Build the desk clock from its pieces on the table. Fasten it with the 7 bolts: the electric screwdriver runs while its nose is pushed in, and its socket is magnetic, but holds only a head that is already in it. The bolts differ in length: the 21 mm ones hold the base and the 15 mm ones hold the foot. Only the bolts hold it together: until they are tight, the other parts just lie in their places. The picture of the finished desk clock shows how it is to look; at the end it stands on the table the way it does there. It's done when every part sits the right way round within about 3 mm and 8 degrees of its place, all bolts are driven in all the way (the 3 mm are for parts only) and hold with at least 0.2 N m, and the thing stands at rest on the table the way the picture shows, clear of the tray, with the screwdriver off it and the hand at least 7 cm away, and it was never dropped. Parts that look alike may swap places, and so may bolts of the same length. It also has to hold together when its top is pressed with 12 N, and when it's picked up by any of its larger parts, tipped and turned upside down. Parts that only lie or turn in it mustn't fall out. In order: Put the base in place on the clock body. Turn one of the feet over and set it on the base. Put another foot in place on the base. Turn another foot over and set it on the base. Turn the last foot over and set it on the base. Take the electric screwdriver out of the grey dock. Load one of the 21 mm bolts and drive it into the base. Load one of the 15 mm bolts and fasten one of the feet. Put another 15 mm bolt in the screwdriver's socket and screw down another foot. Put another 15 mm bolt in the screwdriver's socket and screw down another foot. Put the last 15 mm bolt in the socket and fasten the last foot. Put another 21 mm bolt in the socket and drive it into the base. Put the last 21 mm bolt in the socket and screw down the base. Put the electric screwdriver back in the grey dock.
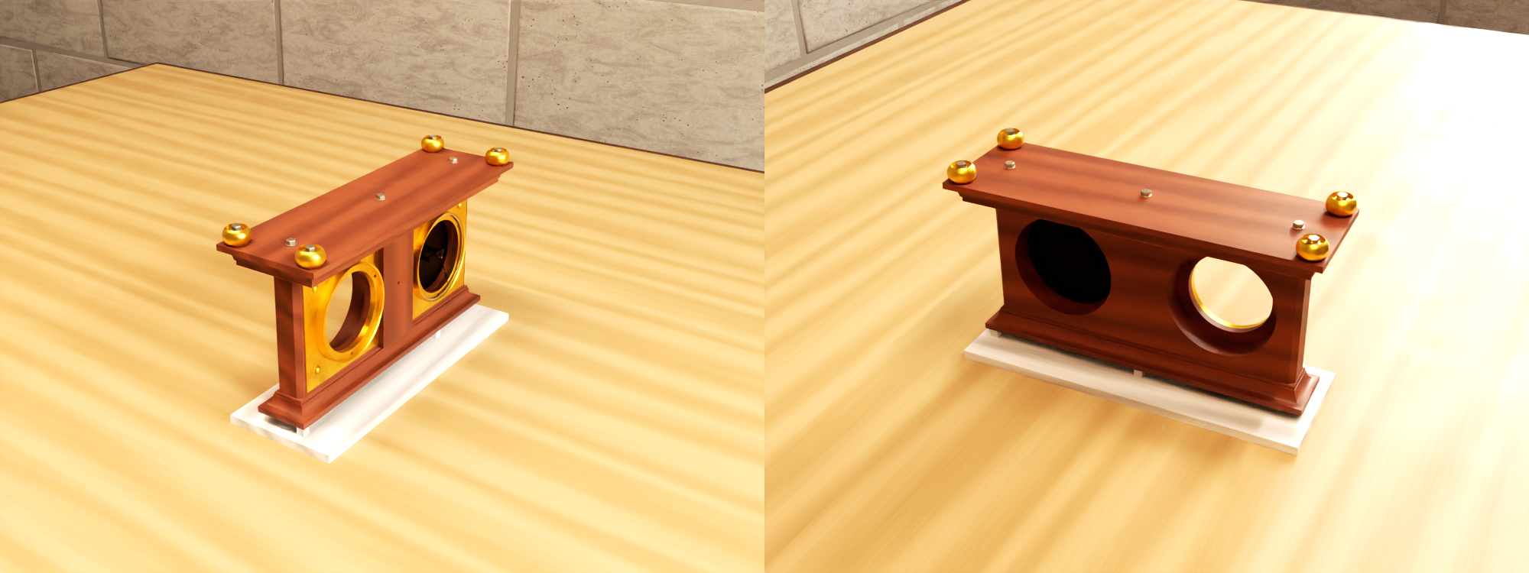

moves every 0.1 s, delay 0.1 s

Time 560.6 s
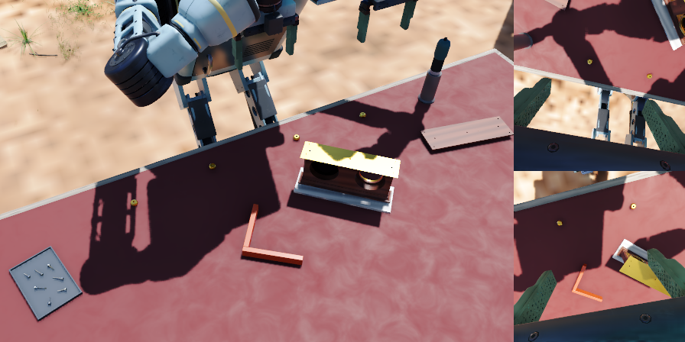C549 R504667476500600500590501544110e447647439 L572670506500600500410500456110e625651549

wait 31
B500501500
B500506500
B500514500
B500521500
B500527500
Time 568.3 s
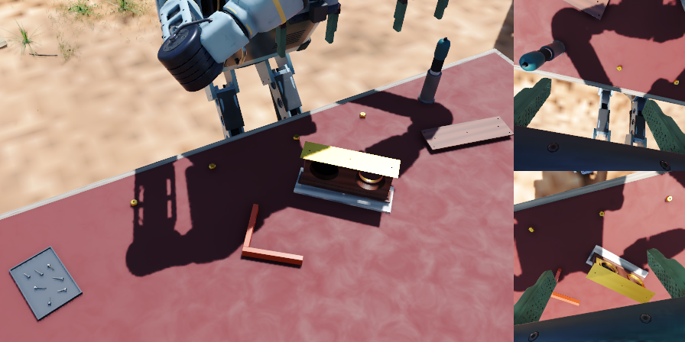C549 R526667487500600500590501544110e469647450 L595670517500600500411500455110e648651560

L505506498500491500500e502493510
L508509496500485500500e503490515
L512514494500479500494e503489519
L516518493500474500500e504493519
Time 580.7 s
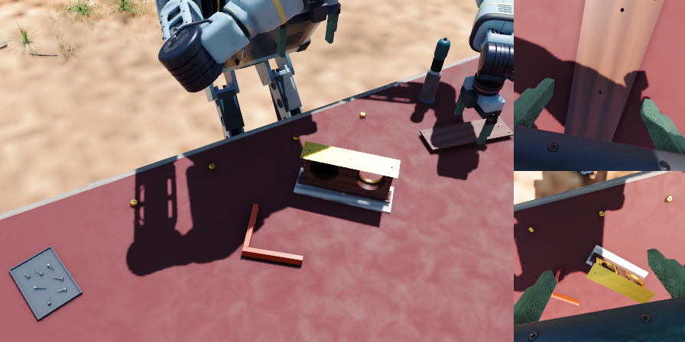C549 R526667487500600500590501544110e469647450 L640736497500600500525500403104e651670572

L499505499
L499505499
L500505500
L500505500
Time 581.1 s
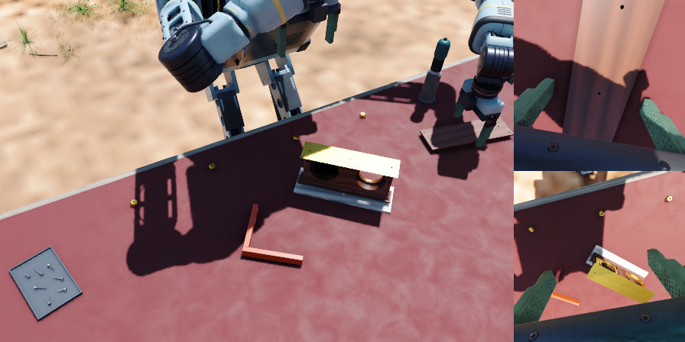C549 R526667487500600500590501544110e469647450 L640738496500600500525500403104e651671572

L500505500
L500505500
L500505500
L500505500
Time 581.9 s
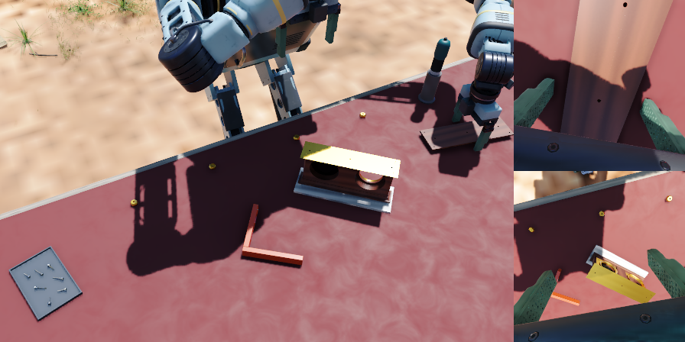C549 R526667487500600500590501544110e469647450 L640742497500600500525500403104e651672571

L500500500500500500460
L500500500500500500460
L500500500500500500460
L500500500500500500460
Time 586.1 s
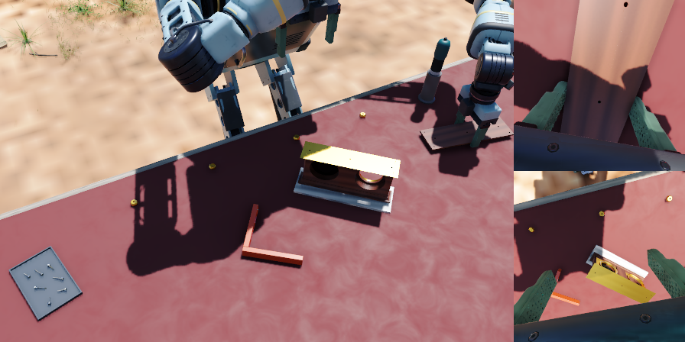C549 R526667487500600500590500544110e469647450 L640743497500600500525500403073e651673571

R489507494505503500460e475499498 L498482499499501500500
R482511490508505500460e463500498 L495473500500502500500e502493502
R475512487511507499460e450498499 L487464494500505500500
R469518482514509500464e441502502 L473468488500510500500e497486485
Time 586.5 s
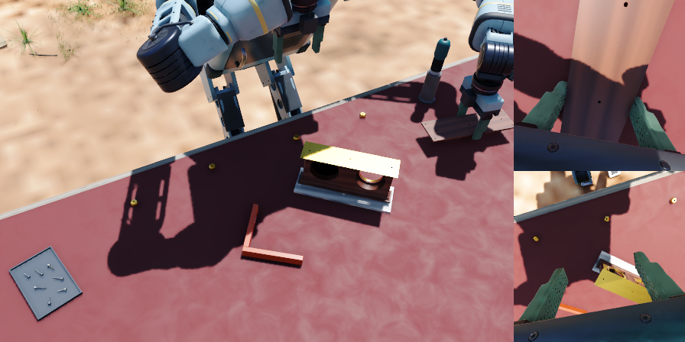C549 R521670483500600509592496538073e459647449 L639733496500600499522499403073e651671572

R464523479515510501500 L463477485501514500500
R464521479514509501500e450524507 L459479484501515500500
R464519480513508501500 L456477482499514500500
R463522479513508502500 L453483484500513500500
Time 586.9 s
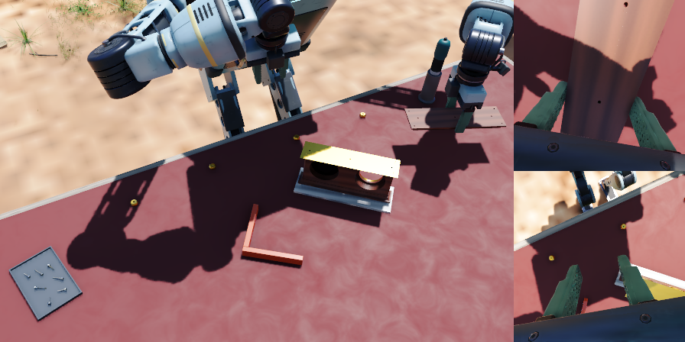C549 R505680474502595531597491524044e435652451 L622722489500600500502500400073e649666563

R463522478513508503500 L454484483500512500500e487492467
R463522477513508504500 L454485483500512501500
R463521477512507503500e471511516 L454485483500511501500
R463522477511506503500 L453485482500509500500
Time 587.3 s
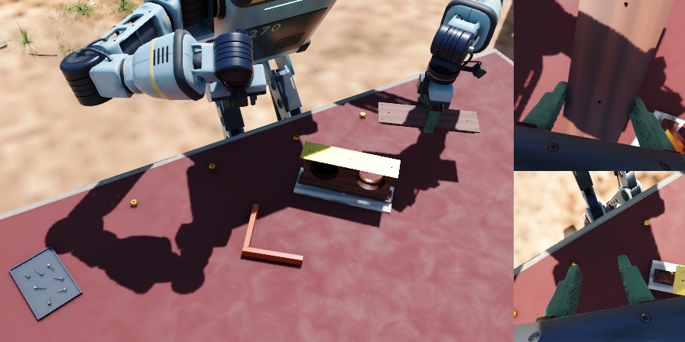C549 R489689464503587550599491510044e418662457 L602715482500600500483500401073e644663549

R462523477510505503500 L452486481500507500500
R461525477510505504500 L451488482500505500500
R462523477509505504500 L455486483500503500500
R462524477508504503500 L459487485
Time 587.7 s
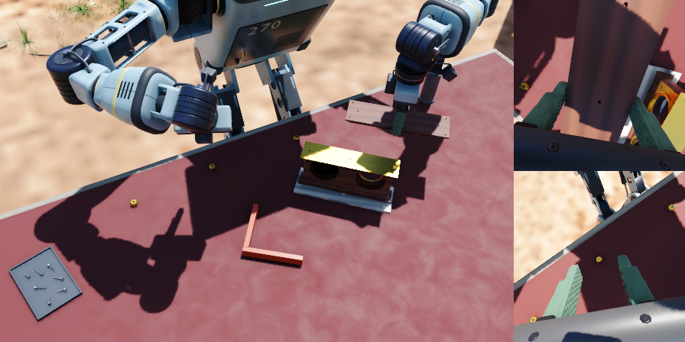C549 R472699454504578563600495500044e408666463 L581709474500600500474500404073e633660533

R462524477506503503500e492502505 L466489487
R461524477505503503500e495494503 L473492489e481493483
R461524477504502502500e498492501 L480494493
R461526476502501501500e501493499 L486494495
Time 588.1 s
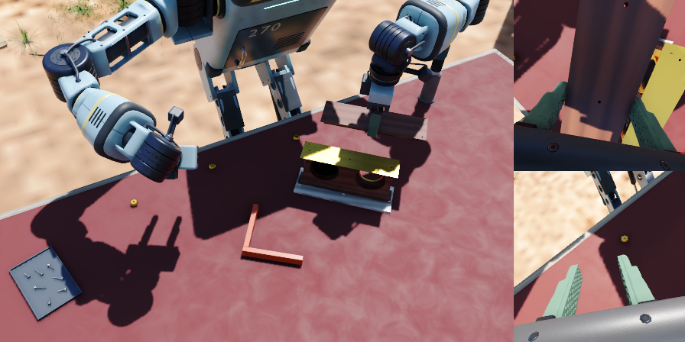C549 R455710444505571570600499494044e404667465 L567705468500600500473500404073e622658522

R460530476 L493500498
R461529477e505503496
R463530481
R468528484
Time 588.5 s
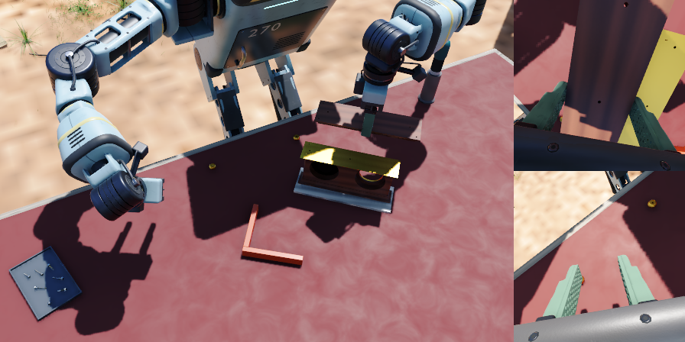C549 R437722434505570571600499493044e405667465 L564704467500600500473500404073e619657520

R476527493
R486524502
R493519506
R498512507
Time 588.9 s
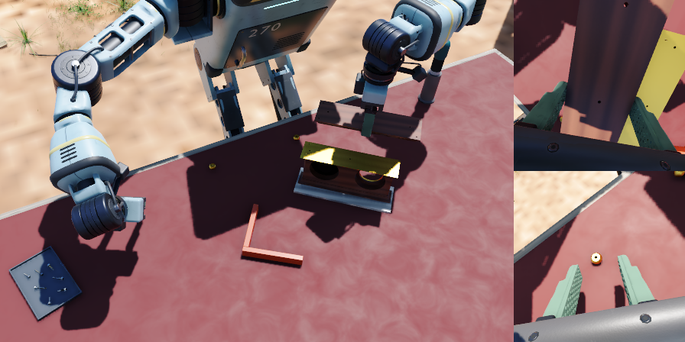C549 R428733432505570571600500494044e407671464 L564704467500600500473500404073e620657520

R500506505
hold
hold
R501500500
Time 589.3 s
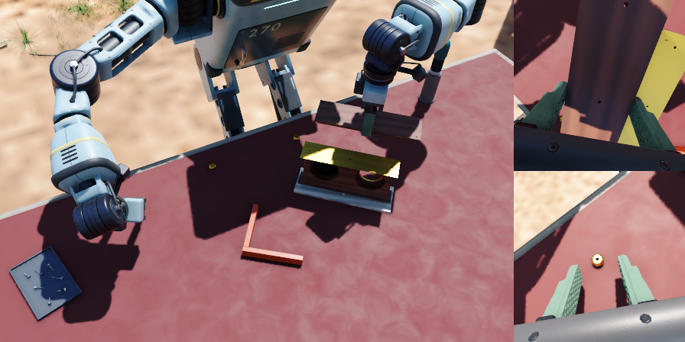C549 R428736434505570571600500494044e405671465 L564704467500600500473500404073e620657520

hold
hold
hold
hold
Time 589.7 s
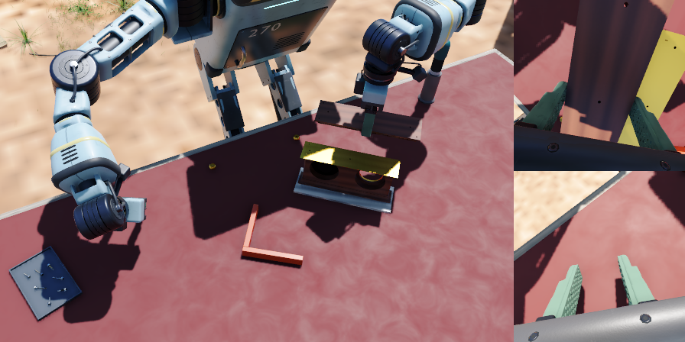C549 R428736434505570571600500494044e405671465 L564704467500600500473500404073e620657520

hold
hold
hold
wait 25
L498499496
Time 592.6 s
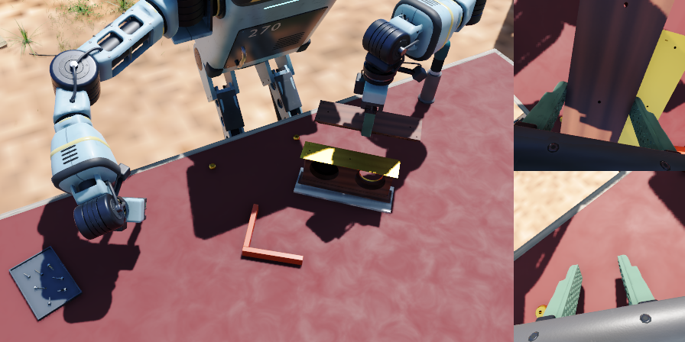C549 R428736434505570571600500494044e405671465 L564704467500600500473500404073e620657520

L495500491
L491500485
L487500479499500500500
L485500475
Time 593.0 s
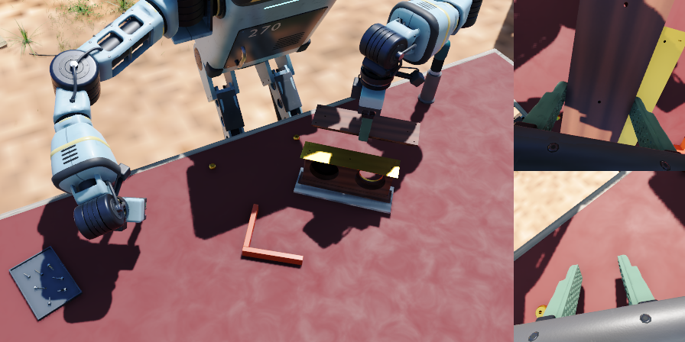C549 R428736434505570571600500494044e405671465 L561704462500600500473500404073e616657518

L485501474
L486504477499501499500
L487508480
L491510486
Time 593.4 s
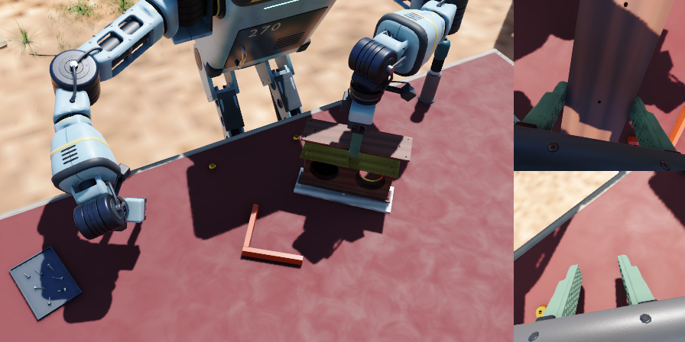C549 R428736434504570571600500494044e405671465 L555706452501600499472500404073e605657511

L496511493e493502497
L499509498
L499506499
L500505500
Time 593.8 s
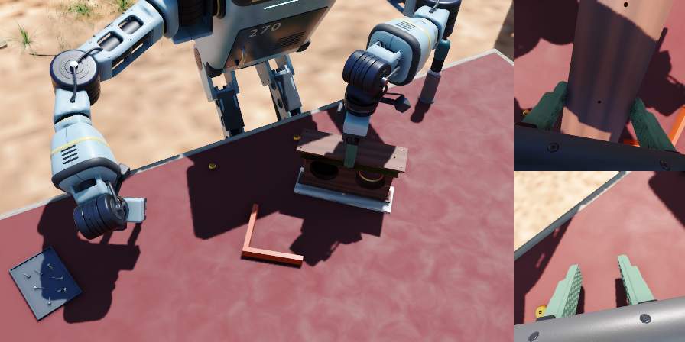C549 R428736434505570571600500494044e405671465 L553710449501600499472499404073e601659509

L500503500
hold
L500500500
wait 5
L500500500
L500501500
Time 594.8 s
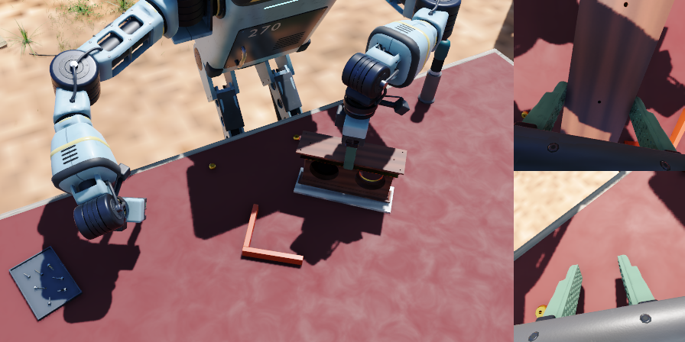C549 R428736434505570571600500494044e405671465 L553711449501600499472499404073e601660509

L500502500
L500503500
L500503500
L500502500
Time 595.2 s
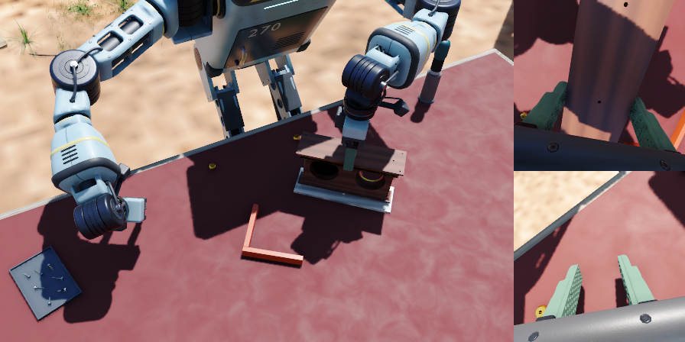C549 R428736434505570571600500494044e405671465 L553713449501600499472499404073e601660509

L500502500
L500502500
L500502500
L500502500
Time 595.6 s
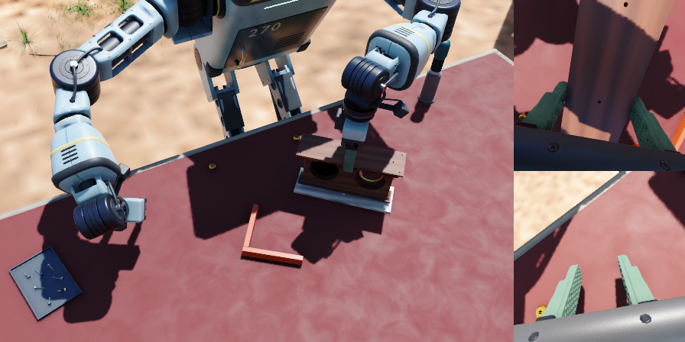C549 R428736434505570571600500494044e405671465 L553714449501600499472499404073e601661509

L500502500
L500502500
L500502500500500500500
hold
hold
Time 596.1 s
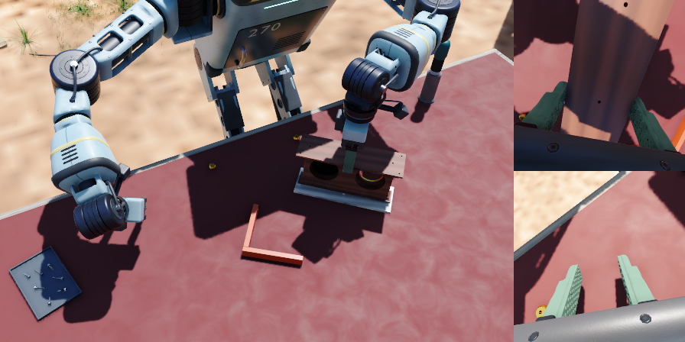C549 R428736434505570571600500494044e405671465 L553714449501600499472499404073e601661509

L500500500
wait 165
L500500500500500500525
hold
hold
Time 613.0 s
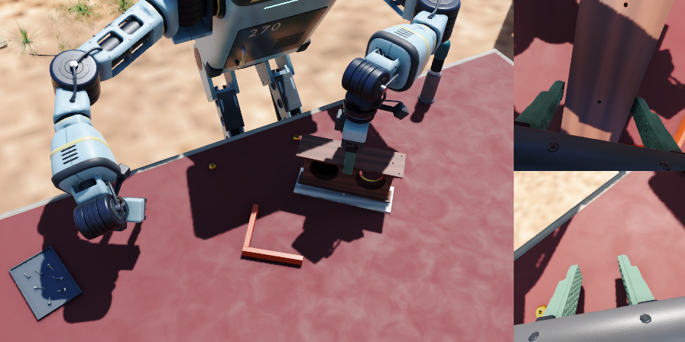C549 R428736434505570571600500494044e405671465 L553714449501600499472499404088e601661509

hold
hold
R498500499499502500500 L500497500
R496499499499504501500 L500492500
R491498497497508501500 L500483501
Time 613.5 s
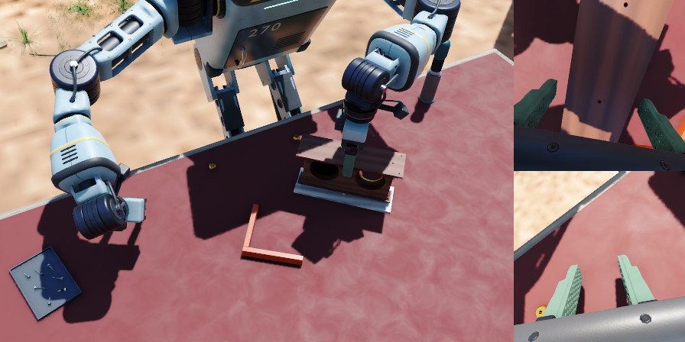C549 R428736433505571571600500493044e405671465 L553714449501600499472499404098e601661509

R486497494496513501500 L501473501
R479496492495519502500 L510470508
R475496490495523502500 L522473520
R472495489496526501500 L533482530e540490522
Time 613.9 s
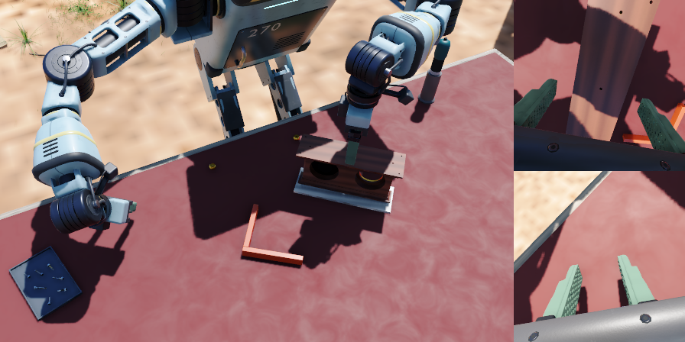C549 R422735431517575564596501474044e401670469 L555703450501600499472499404098e603656510

R470494489497528500500 L539491535
R469495489499528498500 L540498538
R470496489501528497500 L540500538
R473496490502526497500 L540502536
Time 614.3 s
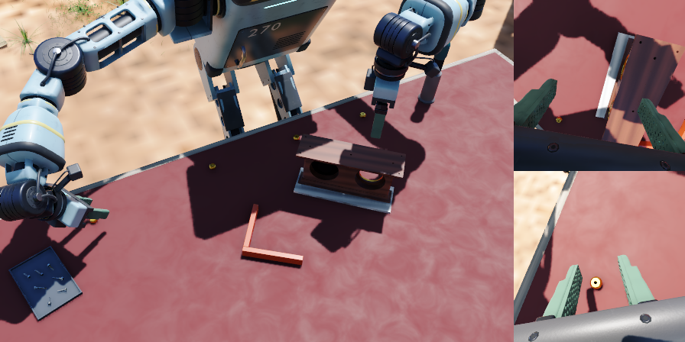C549 R409732426541577550578499437044e396670473 L570698465501600498472499404098e621654522

R478498492503524496500 L540504535e535502538
R488504496504519496500 L538505534
R499511500503513497500 L534504531
R505512503502507498500 L528504526
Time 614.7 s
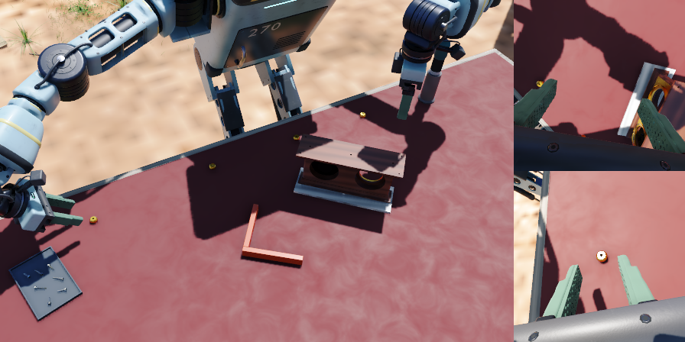C549 R400732423561572534550499413044e398673472 L588699480501600498472499404098e637656539

R505509503 L522503521
R504505502 L516502514
L510501509
L505501505
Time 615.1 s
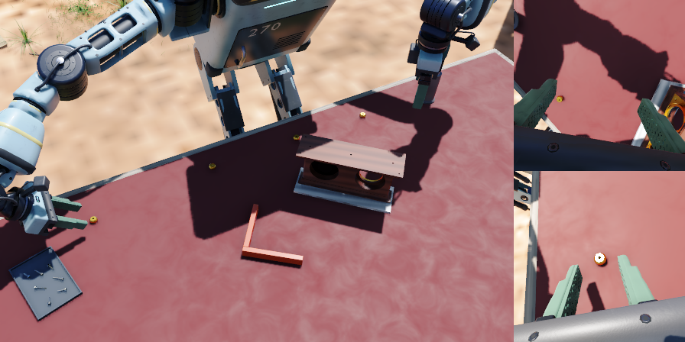C549 R402736424564570532545500411044e396674474 L598701490500600499472499404098e644658550

hold
hold
hold
hold
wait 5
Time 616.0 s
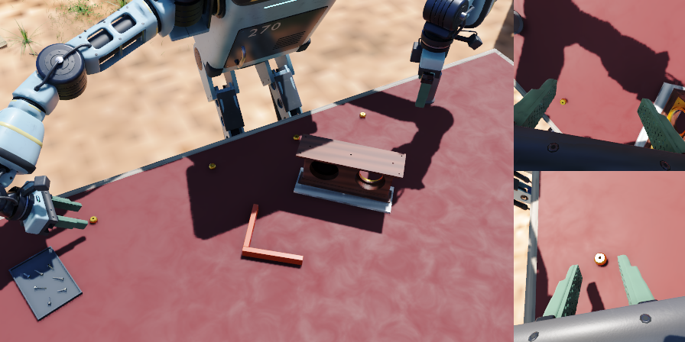C549 R402736424564570532545500411044e395674474 L599701491501600499472499404098e645658552

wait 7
R501501500
R503501501
R504502502
R505502502
R505502502
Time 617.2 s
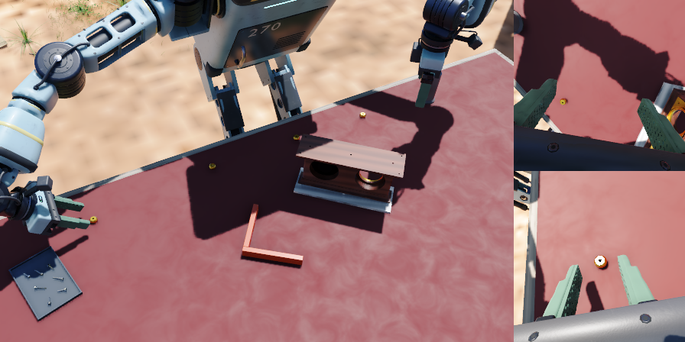C549 R403737424564570532545500411044e395673475 L599701491501600499472499404098e645658552

R504502502
R504502502
R505502502
R505502502
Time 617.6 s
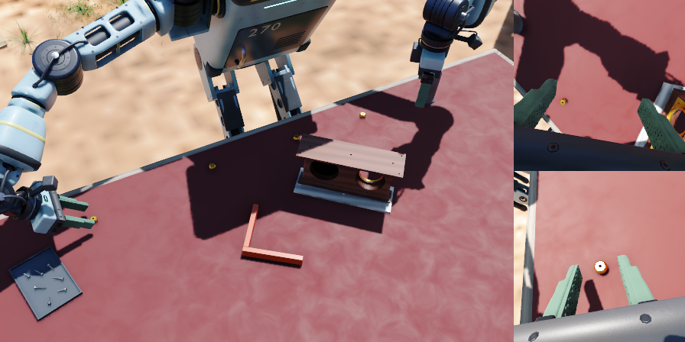C549 R405737425564570532545500411044e393673477 L599701491501600499472499404098e645658552

R504503502
R504503502
R503504502
R503504502
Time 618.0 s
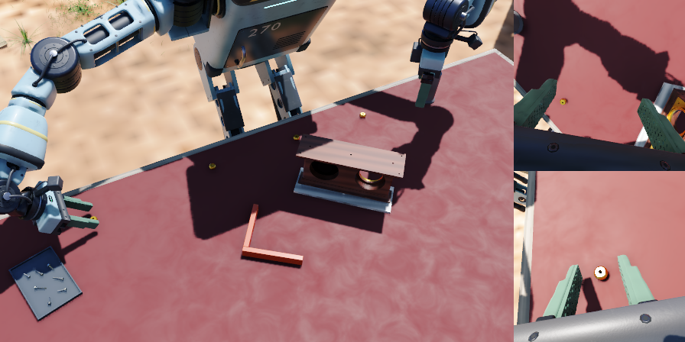C549 R407739426564570532545500411044e392672478 L599701491501600499472499404098e645658552

R502505501
R500505500
R500504500
R500503500
